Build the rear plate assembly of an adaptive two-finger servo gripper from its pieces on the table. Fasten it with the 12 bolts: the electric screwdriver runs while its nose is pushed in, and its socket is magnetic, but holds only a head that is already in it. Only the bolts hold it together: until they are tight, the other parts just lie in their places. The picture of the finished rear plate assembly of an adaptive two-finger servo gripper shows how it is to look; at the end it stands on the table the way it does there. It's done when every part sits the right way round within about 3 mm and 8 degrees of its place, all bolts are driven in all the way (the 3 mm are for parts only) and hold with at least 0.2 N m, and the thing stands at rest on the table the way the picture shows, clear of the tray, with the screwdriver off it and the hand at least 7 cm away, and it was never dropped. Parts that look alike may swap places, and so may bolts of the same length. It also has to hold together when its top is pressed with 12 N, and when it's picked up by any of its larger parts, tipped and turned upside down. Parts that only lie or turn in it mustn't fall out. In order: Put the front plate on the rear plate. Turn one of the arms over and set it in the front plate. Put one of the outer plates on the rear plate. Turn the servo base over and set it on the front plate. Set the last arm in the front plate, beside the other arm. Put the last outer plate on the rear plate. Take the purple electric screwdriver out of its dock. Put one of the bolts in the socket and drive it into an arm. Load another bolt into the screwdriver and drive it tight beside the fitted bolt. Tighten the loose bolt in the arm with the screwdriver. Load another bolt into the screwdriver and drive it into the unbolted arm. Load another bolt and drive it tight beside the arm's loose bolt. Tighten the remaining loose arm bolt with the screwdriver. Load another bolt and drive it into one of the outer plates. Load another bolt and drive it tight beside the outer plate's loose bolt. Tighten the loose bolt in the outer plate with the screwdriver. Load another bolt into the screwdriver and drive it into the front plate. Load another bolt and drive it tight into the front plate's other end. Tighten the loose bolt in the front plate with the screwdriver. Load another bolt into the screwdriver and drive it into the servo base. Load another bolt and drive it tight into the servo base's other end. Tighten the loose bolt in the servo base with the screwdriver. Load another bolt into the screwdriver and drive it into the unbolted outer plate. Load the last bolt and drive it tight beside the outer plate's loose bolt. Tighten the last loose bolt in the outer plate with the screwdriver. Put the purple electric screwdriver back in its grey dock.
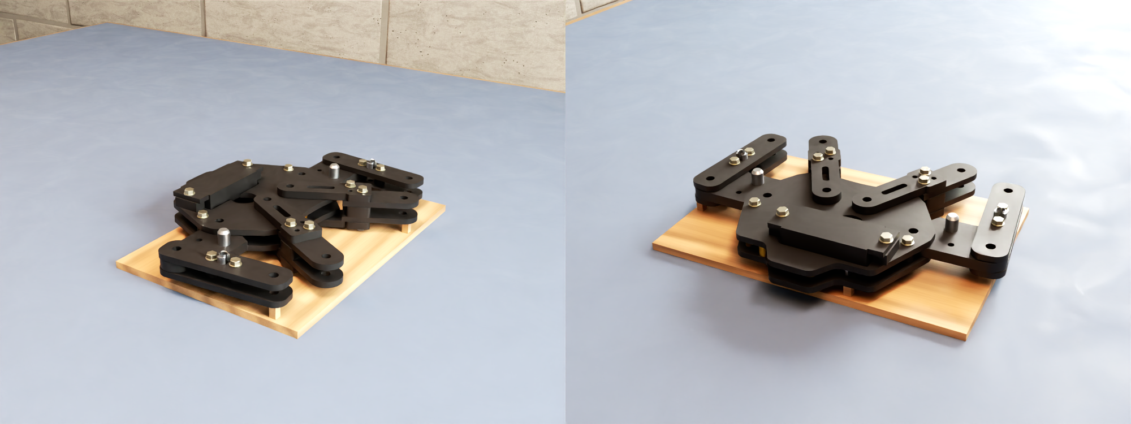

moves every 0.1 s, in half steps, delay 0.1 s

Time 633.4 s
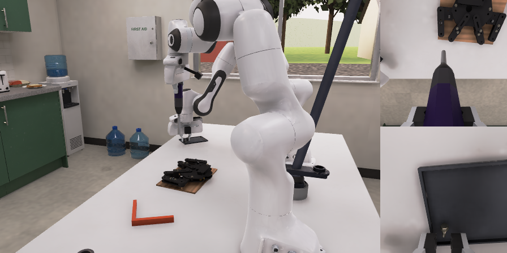C515 R491633655500600500595500532015e575503646 L485549570498600501467500406034e528483458

hold
R502504499
hold
R500502500500502500500
R500500500500502500497
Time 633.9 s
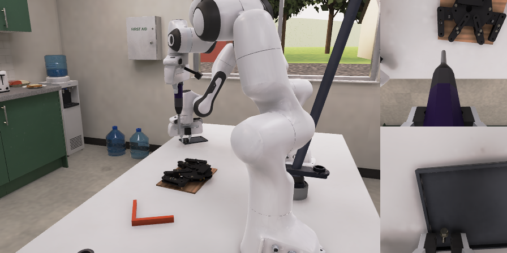C515 R491634654500600500595500532015e575504646 L485549570498600501467500406034e528483458

hold
hold
R500500500500500500497
hold
R500500500500500500497
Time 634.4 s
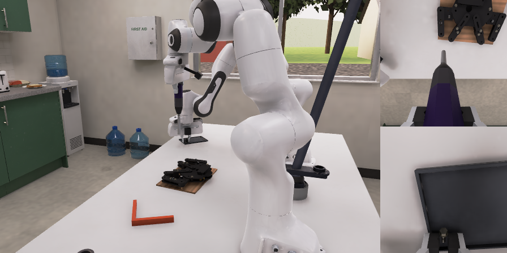C515 R491634654500600500595500531009e575503646 L485549570498600501467500406034e528483459

hold
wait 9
R503500501
R508500502
R509500504
R506500503
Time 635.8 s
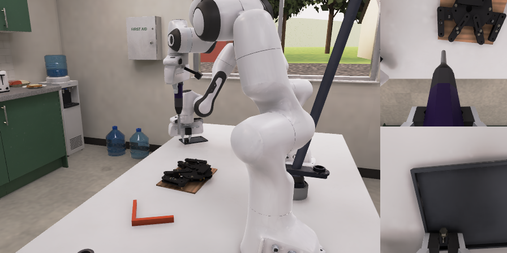C515 R492634655500600500595500531008e575503646 L485549570498600501467500406034e528483459

R505500502
R505500502500500500505
R504500503
hold
hold
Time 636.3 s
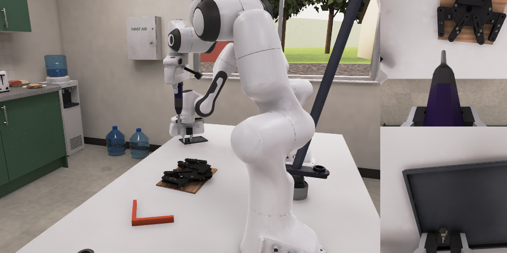C515 R493634655500600500595500531013e576503646 L485549570498600501467500406034e528483458

R499498498
R499492498
R501486497
R503484496
R502486495
R500490496
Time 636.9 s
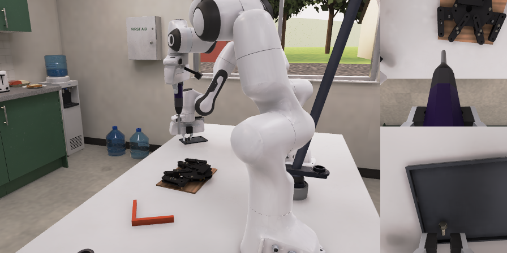C515 R493632655500600500595500531013e577501645 L485549570498600501467500406034e528483459

R501494497
R502496499
hold
hold
hold
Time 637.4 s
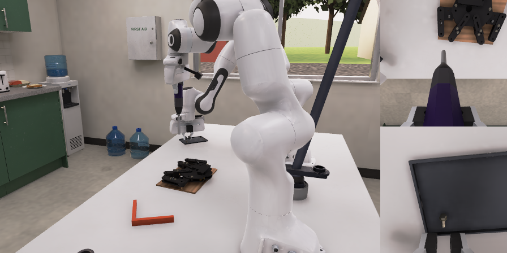C515 R493630654500600500595500532013e577500644 L485549570498600501467500406034e528483459

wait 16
R500500500500500500503
R500502500500496500500
R500504500500492500497
R500508500500490500500
R499512498500492500500
R501514497500496500500
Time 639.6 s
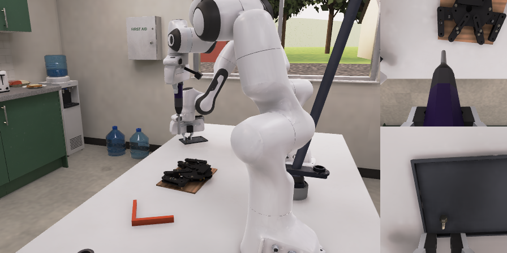C515 R493631654500600500593500536012e577500645 L485549570498600501467500406034e528483458

R499514498500498500500
R500510500
R499508498
R500504500
R500504500
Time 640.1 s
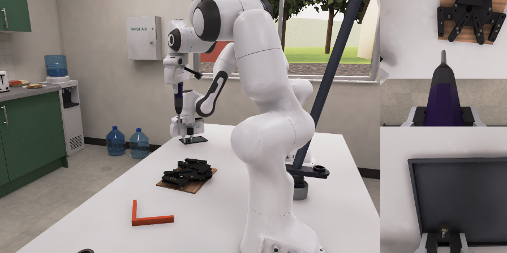C515 R493634654500600500592500538012e576502646 L485549570498600501467500406034e528483458

R501504502
R500506500
hold
hold
R500500500500500500496
hold
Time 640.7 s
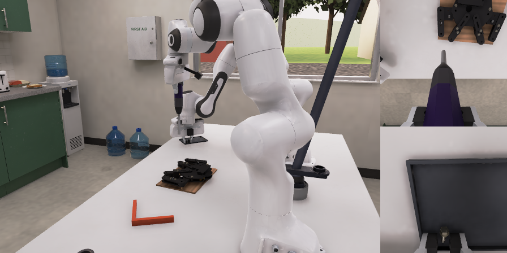C515 R493635654500600500592500538012e575503646 L485549570498600501467500406034e528483459

hold
R500500500500500500497
hold
R500500500500500500497
hold
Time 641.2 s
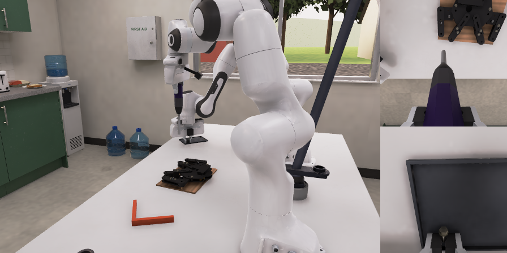C515 R493635654500600500592500538003e575503646 L485549570498600501467500406034e528483459

hold
R500500500500500500504
hold
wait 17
R500498500500500500490
R500484500
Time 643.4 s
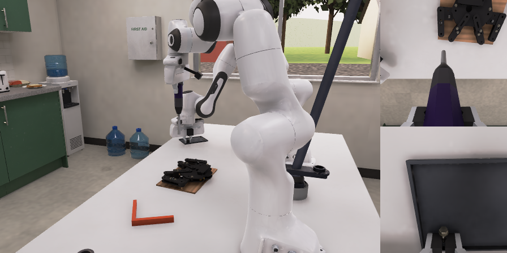C515 R493635654500600500592500538003e575503646 L485549570498600501467500406034e528483458

R500464500
R498440501e529468487
R499426498498502501500
R502424490492520502500
R502432478486538503500
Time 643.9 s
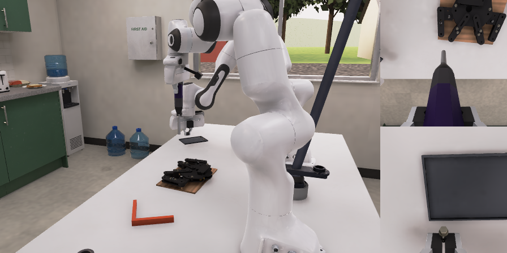C515 R493621653499600499593501536003e581496643 L485549570499600501467500406034e528483459

R501452472480552501500
R500474470476558502500
R501488468474562498500
R500490466473562496500
R499490464474560494500
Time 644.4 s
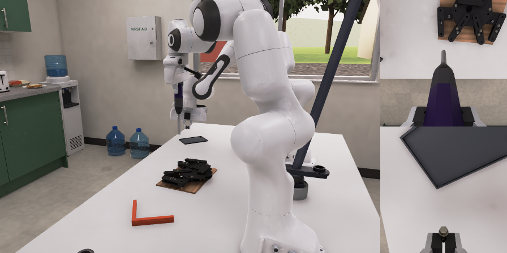C515 R494612646494598482599503484003e587490639 L485549570499600501467500406034e528483458

R499492469474558494500
R499492469472556490500
R501494468471556488500
R499492469470556486500
R499492469471556484500
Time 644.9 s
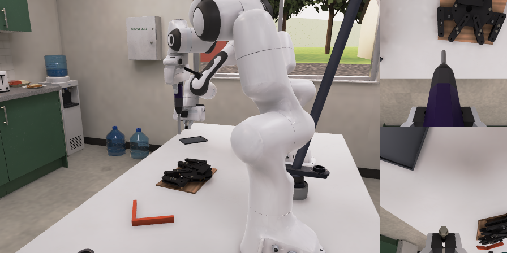C515 R494610637487592463575484435003e590489639 L485549570498600501467500406034e528483458

R501492468469554480500
R502492465468552478500
R501494468467550477500
R499494469466550475500
R499494469465548473500
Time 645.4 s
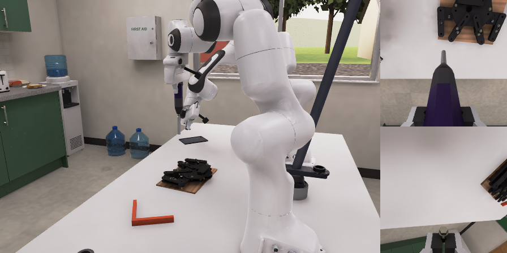C515 R494608628481581445528451417003e591489640 L485549570498600501467500406034e528483459

R499496469466546470500
R500496466465544469500e503512514
R502496465465542469500
R503498467464540467500
R501498468463540465500
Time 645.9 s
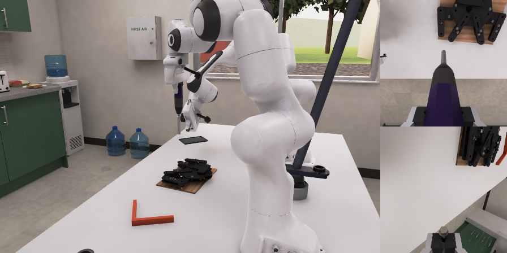C515 R493606619475567430477426437003e592491642 L485549570498600501467500406034e528483458

R501500468461538462500
R501500468463534461500
R501500468462532459500
R502498470462530459500
R502498470461528457500
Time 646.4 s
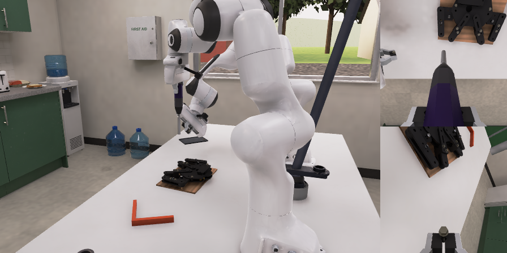C515 R494606610471550418433429480003e590494645 L485549570498600501467500406034e528483458

R501498468460526455500
R501498468460524455500
R501498468460522455500e494522519 L502498504
R499498464459520454500 L507498517
R497500461460516455500 L512498532
